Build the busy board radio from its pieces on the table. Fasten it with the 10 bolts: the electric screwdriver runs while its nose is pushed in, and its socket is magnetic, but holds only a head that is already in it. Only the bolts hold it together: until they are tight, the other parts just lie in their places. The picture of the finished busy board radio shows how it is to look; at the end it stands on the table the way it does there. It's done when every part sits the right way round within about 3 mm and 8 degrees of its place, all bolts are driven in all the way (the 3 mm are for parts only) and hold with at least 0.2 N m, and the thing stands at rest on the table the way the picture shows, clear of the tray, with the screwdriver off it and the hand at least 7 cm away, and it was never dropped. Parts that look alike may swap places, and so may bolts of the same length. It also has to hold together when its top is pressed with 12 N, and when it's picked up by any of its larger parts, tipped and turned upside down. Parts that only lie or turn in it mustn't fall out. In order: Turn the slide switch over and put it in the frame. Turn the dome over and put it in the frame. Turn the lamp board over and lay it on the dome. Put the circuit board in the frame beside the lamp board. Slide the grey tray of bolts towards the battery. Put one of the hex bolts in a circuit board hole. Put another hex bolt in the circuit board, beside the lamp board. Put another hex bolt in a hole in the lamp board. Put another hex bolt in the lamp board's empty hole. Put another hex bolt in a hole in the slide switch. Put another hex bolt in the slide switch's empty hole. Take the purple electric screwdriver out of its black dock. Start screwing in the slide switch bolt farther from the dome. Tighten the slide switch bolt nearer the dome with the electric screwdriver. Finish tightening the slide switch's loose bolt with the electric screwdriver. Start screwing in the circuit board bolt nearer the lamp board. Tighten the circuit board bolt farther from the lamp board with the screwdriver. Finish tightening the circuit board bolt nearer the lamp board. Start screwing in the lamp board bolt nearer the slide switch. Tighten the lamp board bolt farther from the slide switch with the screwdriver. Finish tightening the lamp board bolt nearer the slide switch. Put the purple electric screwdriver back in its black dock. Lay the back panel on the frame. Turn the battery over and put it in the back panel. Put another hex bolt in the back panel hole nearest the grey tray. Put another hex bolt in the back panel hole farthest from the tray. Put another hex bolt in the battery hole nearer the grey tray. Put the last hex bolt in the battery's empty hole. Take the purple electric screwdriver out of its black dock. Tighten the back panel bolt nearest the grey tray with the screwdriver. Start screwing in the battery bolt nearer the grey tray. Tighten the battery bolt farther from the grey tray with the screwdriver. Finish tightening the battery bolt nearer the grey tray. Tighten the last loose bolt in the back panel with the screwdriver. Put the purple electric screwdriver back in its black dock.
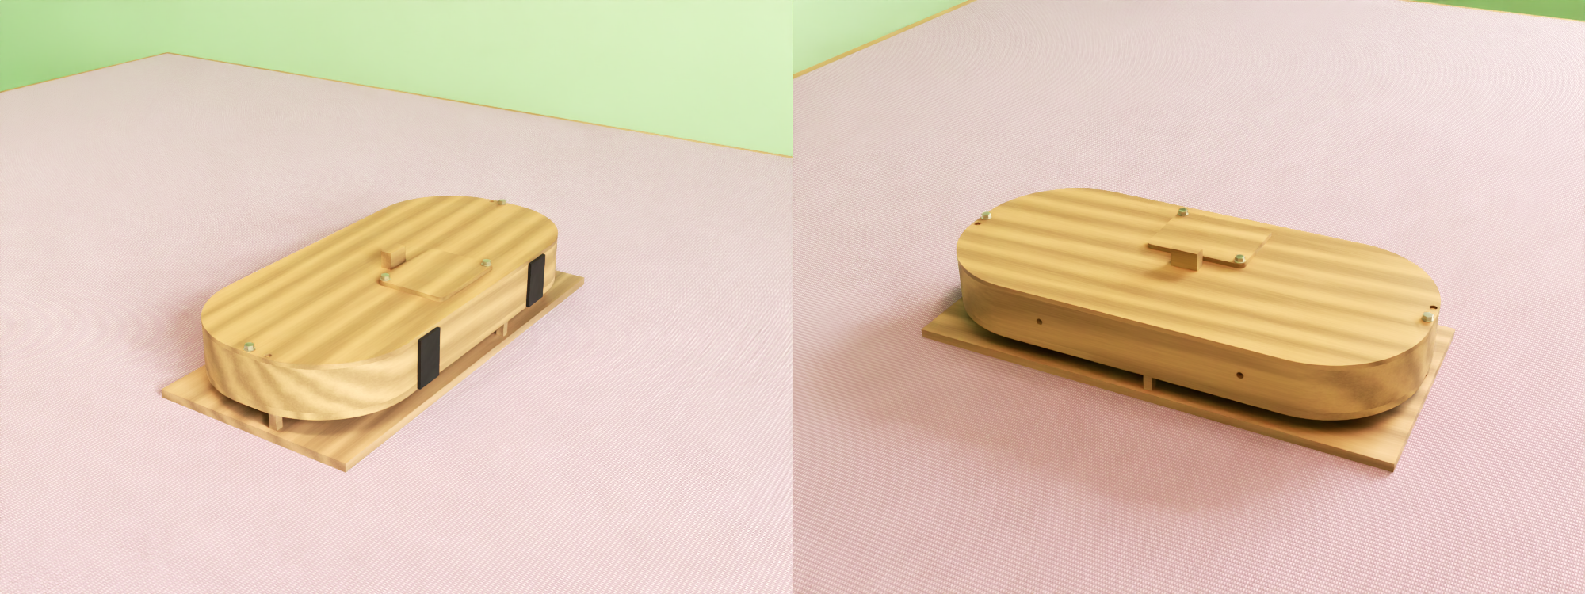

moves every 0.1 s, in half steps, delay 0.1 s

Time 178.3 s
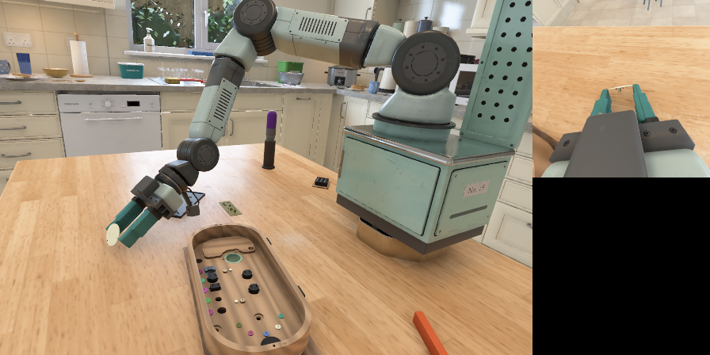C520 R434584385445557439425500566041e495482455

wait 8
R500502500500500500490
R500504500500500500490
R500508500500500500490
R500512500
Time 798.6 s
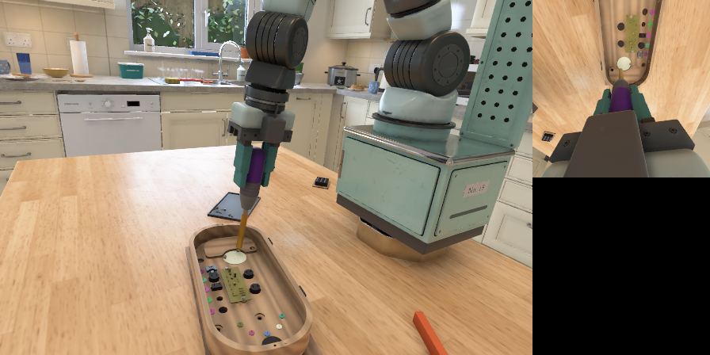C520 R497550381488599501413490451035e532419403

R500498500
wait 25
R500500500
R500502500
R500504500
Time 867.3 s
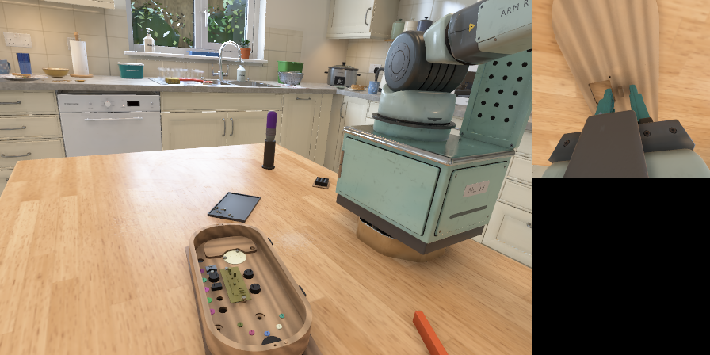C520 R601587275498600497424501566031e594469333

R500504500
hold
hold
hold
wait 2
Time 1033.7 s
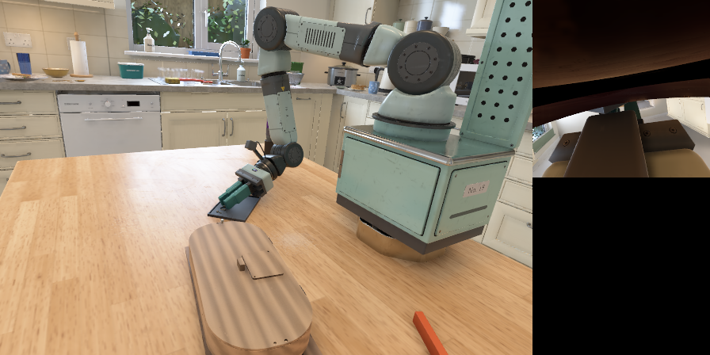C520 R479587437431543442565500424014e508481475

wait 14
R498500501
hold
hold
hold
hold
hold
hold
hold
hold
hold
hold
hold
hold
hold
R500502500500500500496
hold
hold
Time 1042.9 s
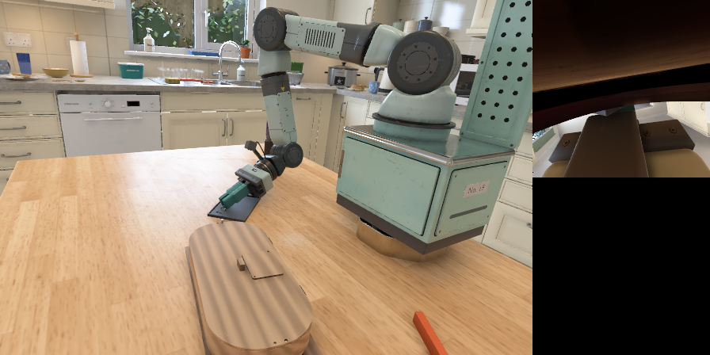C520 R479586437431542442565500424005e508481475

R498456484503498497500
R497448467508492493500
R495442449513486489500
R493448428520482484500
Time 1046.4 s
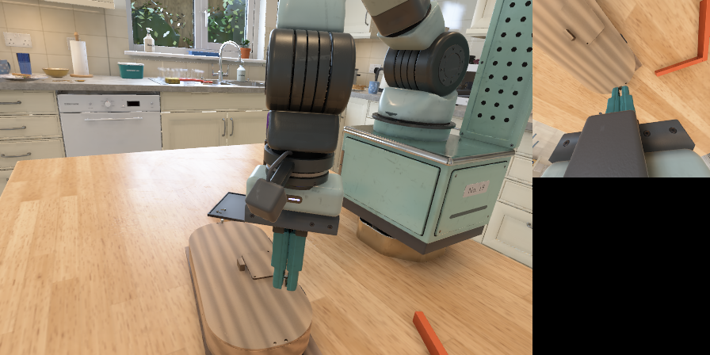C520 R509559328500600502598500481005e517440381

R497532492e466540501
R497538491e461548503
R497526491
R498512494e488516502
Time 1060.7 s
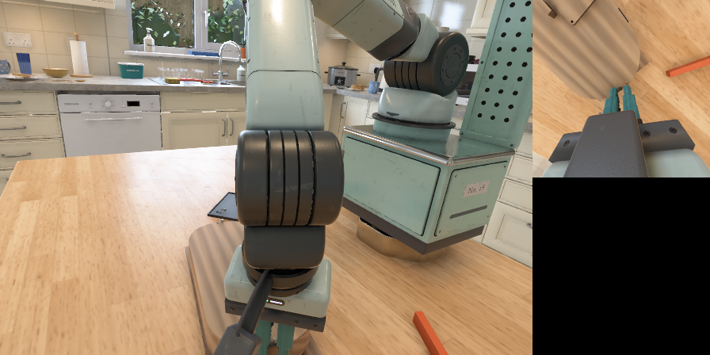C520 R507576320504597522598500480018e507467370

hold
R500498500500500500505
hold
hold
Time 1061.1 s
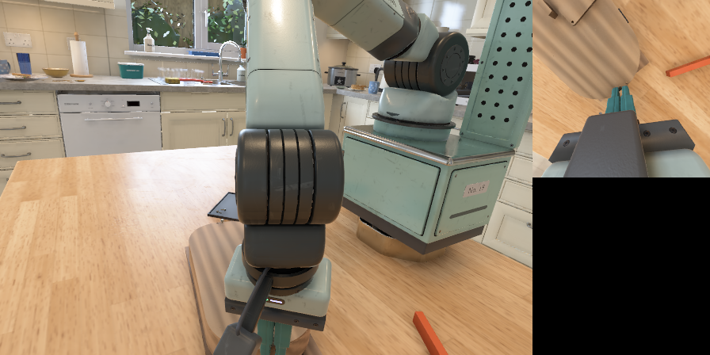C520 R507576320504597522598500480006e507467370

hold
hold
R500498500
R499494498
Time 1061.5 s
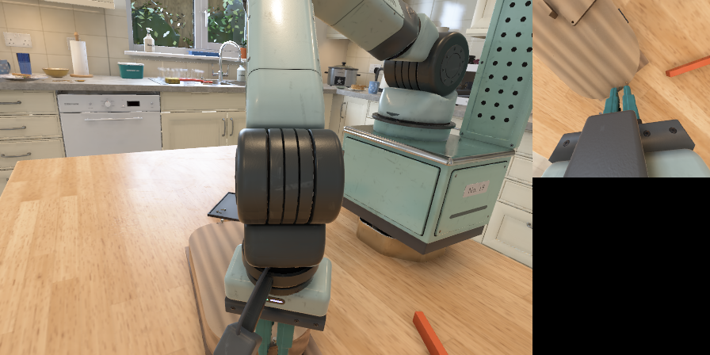C520 R507576320504597522598500480011e507467370

R498482501498500501500
R494468502494500502500
R482460509488498508518
R466458517477496519500
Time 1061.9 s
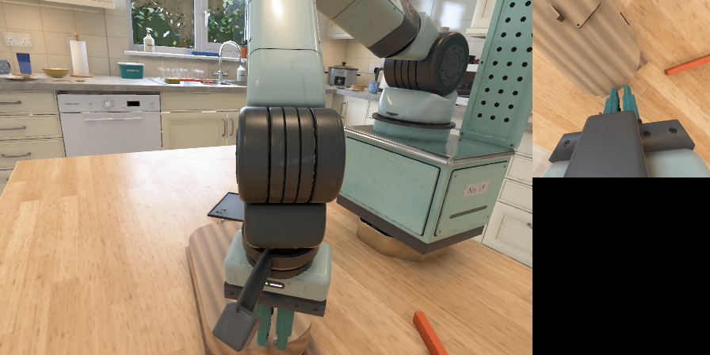C520 R506571321503598520598501480011e507464372

R445466526466490529500
R428478536454484538500
R431488539455482535500e540416535
R451490535465482527500
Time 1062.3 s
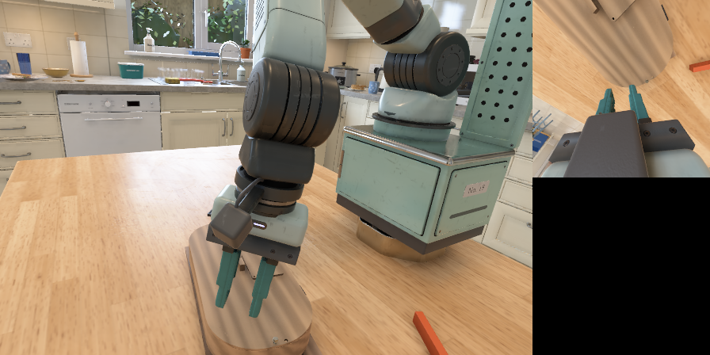C520 R494566327480598493597519486029e510448382

R469492526477484519500
R473496526482484515500e484494540
R473498526482484515500
R471496525480484516500e434534602
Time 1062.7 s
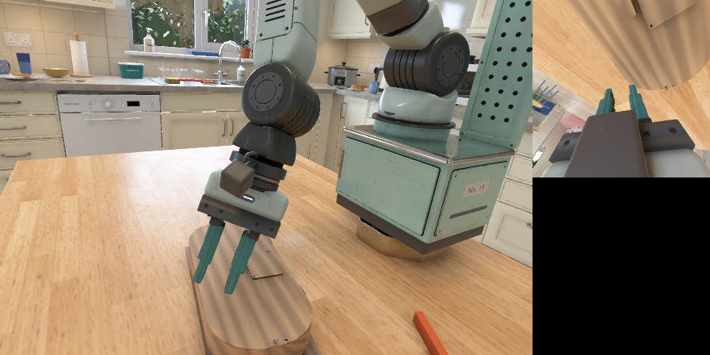C520 R487564333469592474595530493029e514440386

R465492532477476519500
R455490546473466525500
R454488555470458528500
R459490570469446526500
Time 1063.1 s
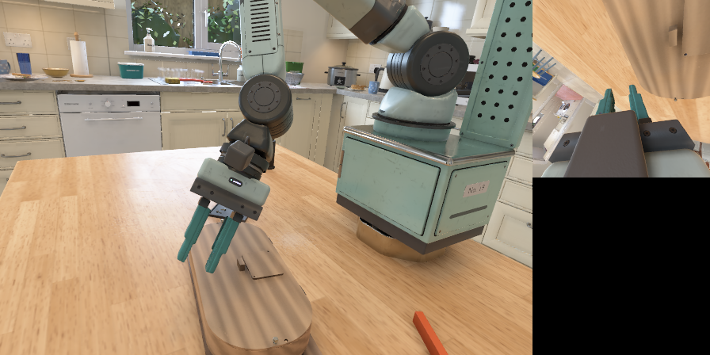C520 R480563341464581453590543505029e501448412

R466492589472436523500
R476494600481428517500
R486498603488428508500
R493506611497428499500
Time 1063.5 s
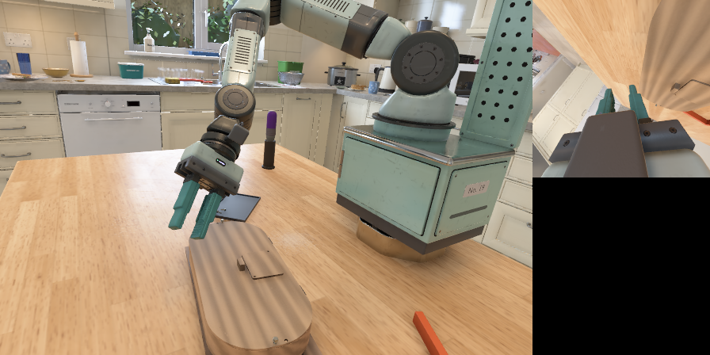C520 R474561358482567428574558534029e500465454

R502512614503430490500
R506512619508432482500
R508510618512438474500
R511512619516444469500
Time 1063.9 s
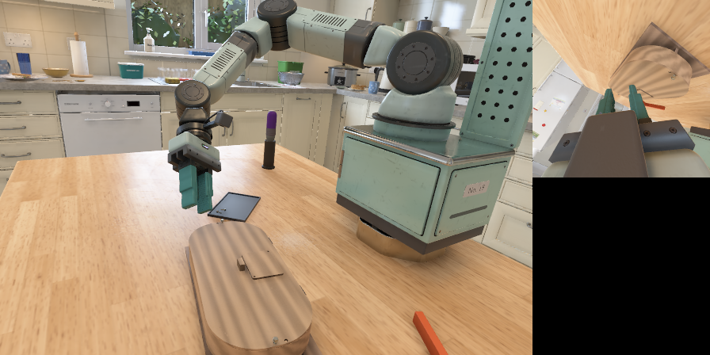C520 R474563382522568430555551567029e507478474

R513516619519446464500
R510520617521452457500
R507524614524456453500e455556440
R507530608526462453500
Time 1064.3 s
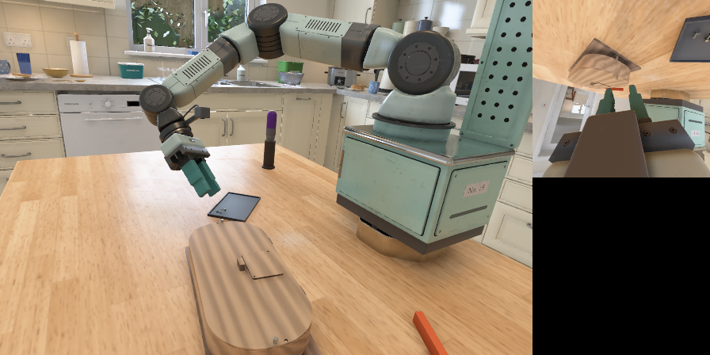C520 R476566407561564453538528588029e502483468

R508538599524468455500
R507542578520476461500
R503546556517482471500
R501544532510488481500
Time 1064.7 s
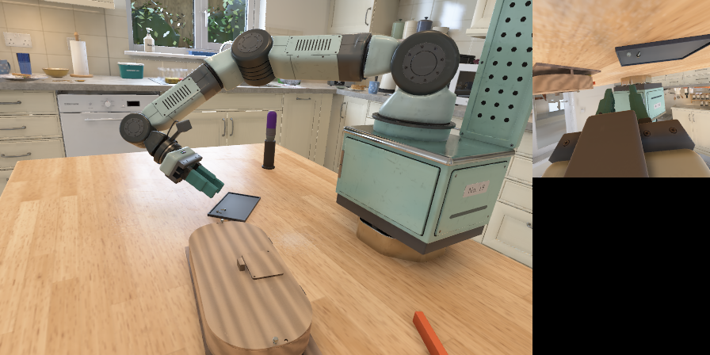C520 R477574426585548476524505597029e495499456

R498540513505494490500
R499530503
R499520498
R499508498
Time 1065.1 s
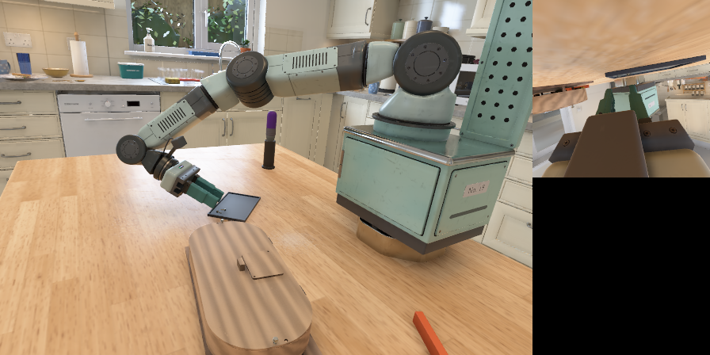C520 R477582429588543481521500598029e493511448

hold
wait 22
R500500500500500500482
R500502500
R499506503
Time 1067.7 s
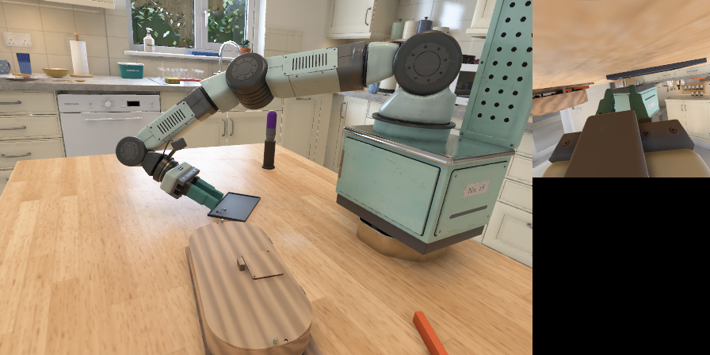C520 R477582429588543481521500598029e493512447

R499510503500502500500
R499514503500504500500
R501514502
R500510500
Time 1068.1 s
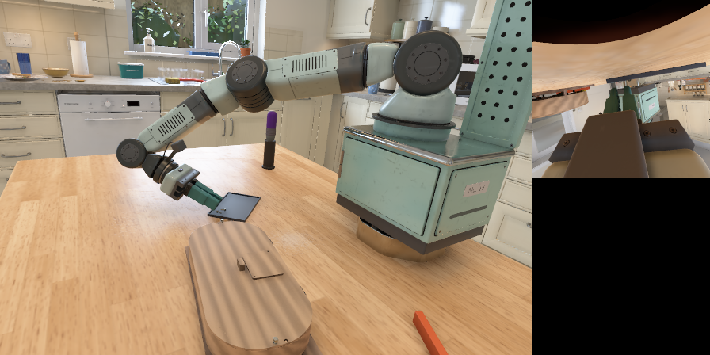C520 R477584430588543480522500598011e493514447

R500506500
hold
hold
hold
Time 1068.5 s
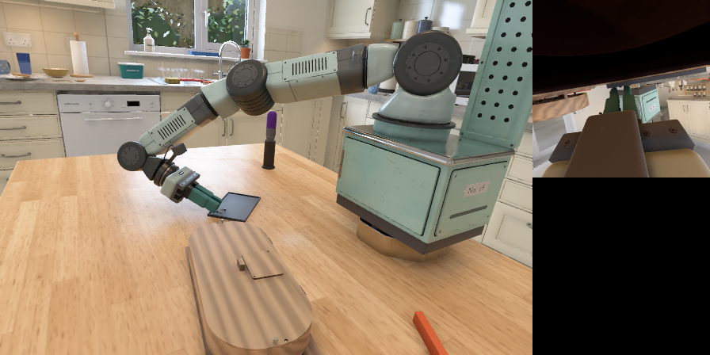C520 R477586430588543480522500597011e493515446

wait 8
R502500499
R502502499
R500504500
R500504500
R501504502
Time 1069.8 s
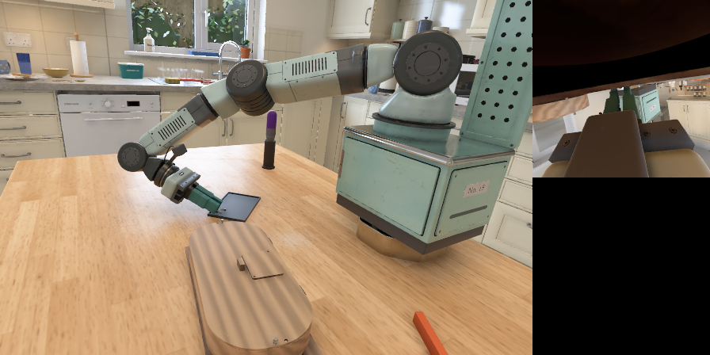C520 R477586430588543480522500597011e493516446

hold
R502504499
hold
R502502499
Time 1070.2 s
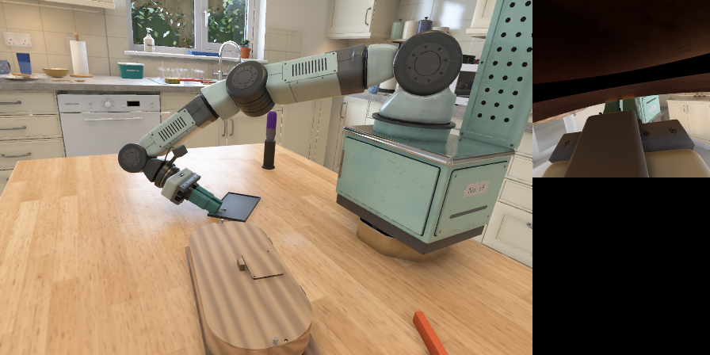C520 R477587430588543480522500597011e494516446

R500500500
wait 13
R498500501
hold
hold
hold
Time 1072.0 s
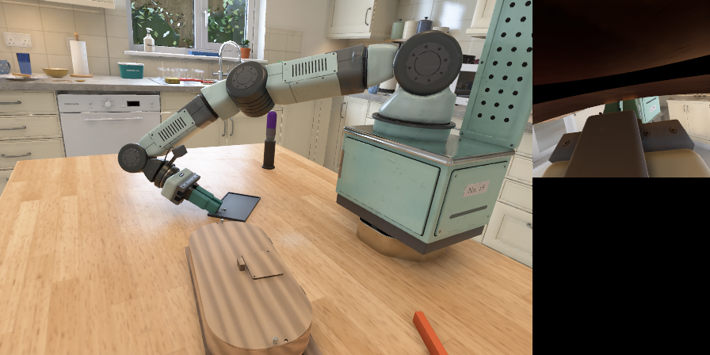C520 R477587430588543480522500597011e494516446

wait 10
R500500500500500500497
hold
hold
R500500500500500500497
hold
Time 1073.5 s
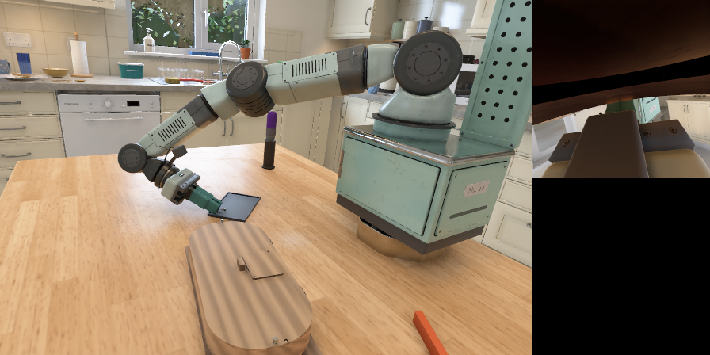C520 R477587430588543480522500597005e494516446

hold
R500500500500500500505
hold
hold
hold
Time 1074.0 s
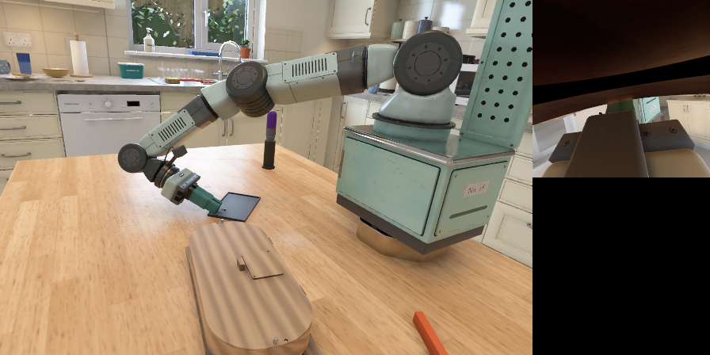C520 R477587430588543480522500597005e494516446

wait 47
R500492500
R500482500
R501466496501498504500
R505454490500496506500
R510444480501490515500
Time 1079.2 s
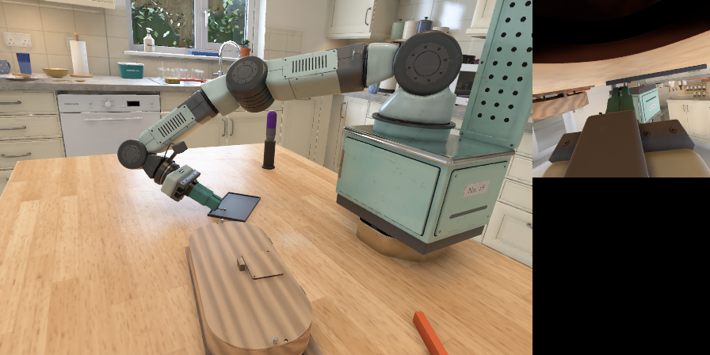C520 R477583429588544480522500598005e493512448

R515440465504482522500
R522446450504476530500e505378509
R529454432505472537500
R533462420503472544500
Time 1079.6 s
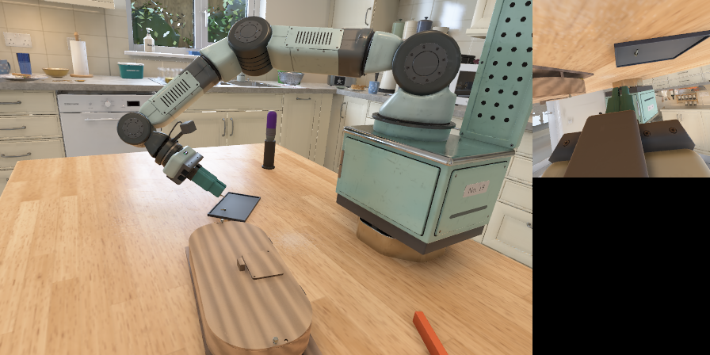C520 R481572423582556492510500599005e493490452

R533468414502472546500e516392473
R534474411499476545500
R536476411497478546500
R537478406494482549500e524410455
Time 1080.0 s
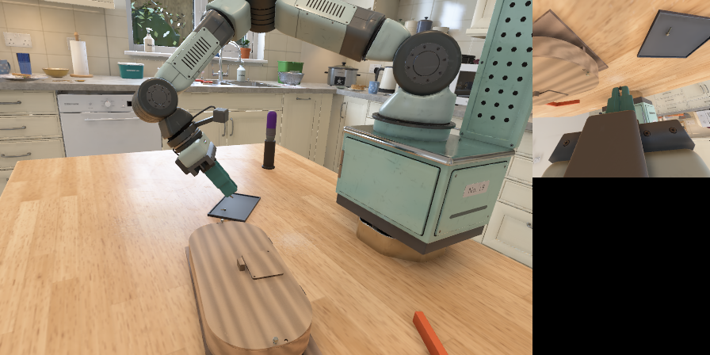C520 R488565406561579507491498600005e496467447

R536478404492484550500
R535480402490488548500
R532484406488490549500e536420428
R529488413486494545500
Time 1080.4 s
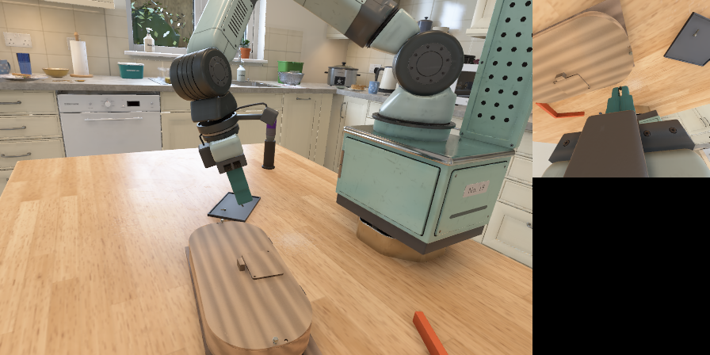C520 R495561386529595509480497598005e502448435

R523490428486496537500
R516492450488498526500
R513494464492498518500
R507498483
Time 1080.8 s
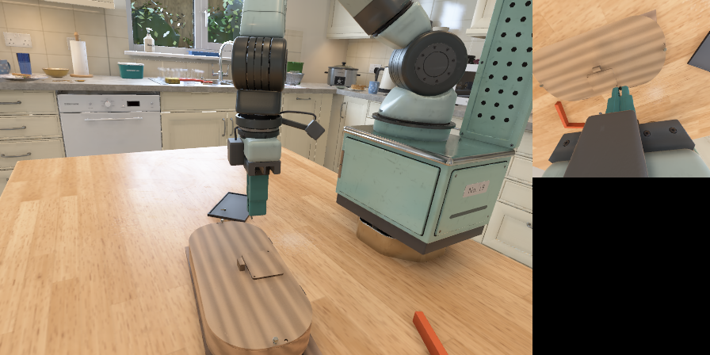C520 R500559371501600501477500597005e509436420

hold
hold
hold
hold
hold
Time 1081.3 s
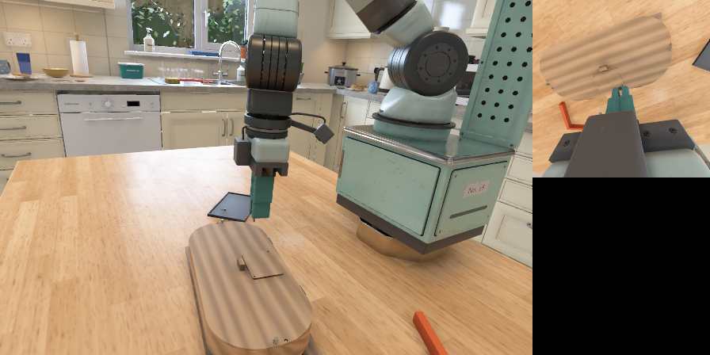C520 R501559369498600499477500597005e511434417

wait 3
R502502499
R504504501e505494485
R511510502500498500500e514486467
R513512502e523482451
R513514502e528480441
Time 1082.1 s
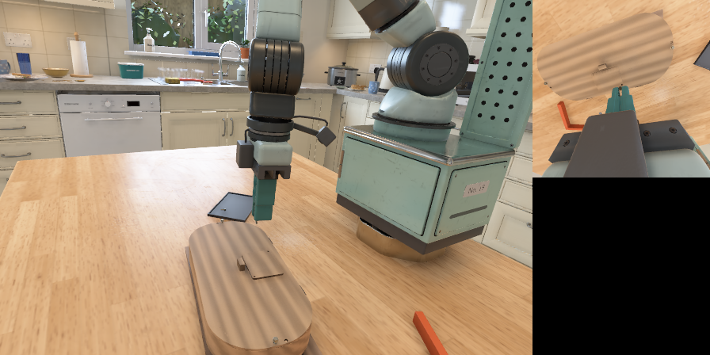C520 R502560369498600499476500597005e512433414

R511512502e532480435
R504510501e532484435
R495502498e529488449
R489498498e521492463
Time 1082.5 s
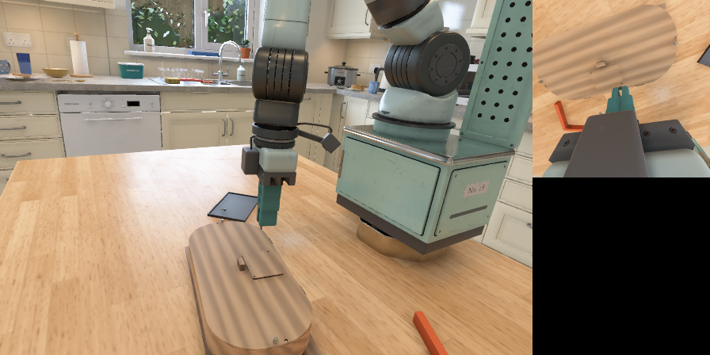C520 R504563369498600499476500597005e518429401

R487496498500502500500
R490498497e507498489
hold
hold
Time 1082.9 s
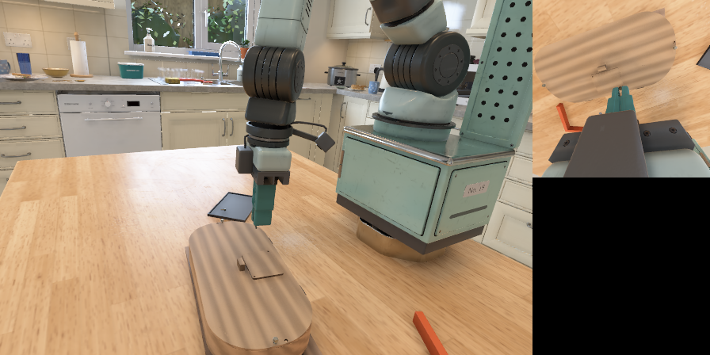C520 R502562369498600499477501597005e521428397

hold
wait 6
R503502501502500499500
R507506502501500497500e507502483
R508510499e511502471
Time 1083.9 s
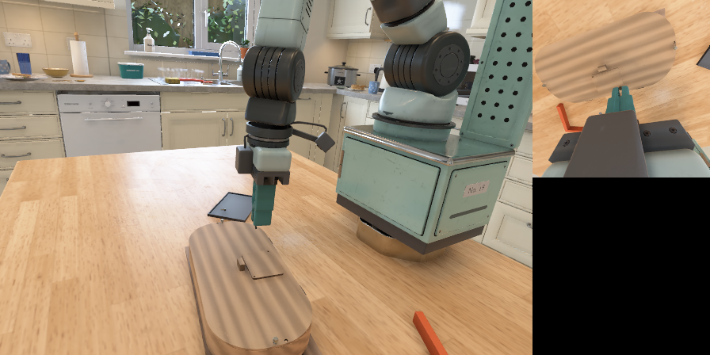C520 R502562369498600500477500597005e522428395

R508512497e513504464
R504512499e514504463
R498508501e515502465
R496504499501500502500
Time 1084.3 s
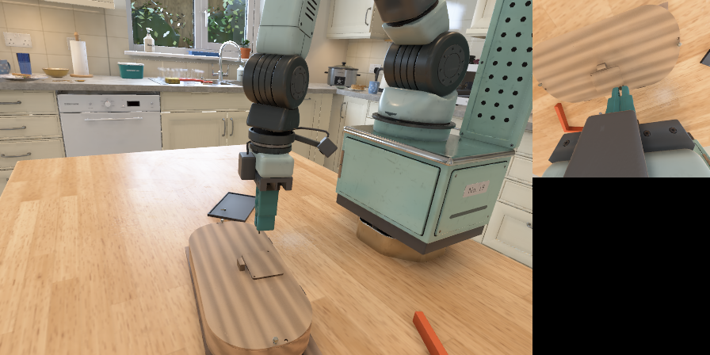C520 R503564369499600499477500597005e524429389

R496502499
R498502501501500502500
hold
hold
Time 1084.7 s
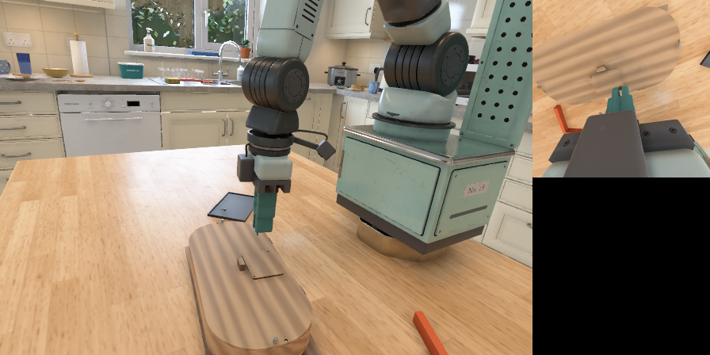C520 R503565369498600500477500597005e525429386

hold
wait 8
R503502501
R505504502
R513510506
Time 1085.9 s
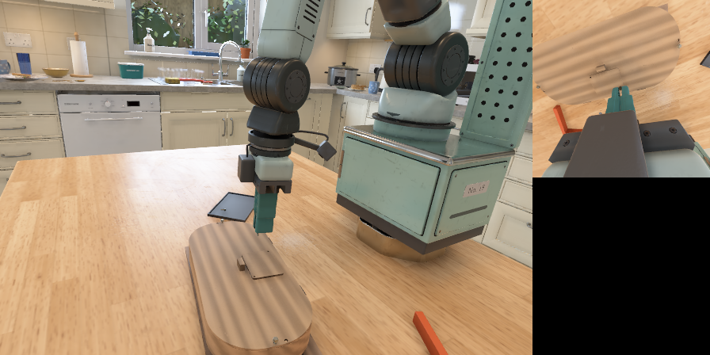C520 R503565369498600500477500597005e525429386

R520514508
R522518507
R518520504
R514522504
